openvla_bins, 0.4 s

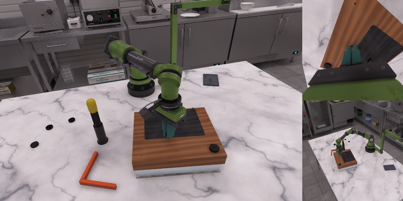R 61 114 613, 4 82 57, -69 -40 61, 6. Camera 592, -5 -81 -58

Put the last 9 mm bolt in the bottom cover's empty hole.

88 127 140 134 214 185 9
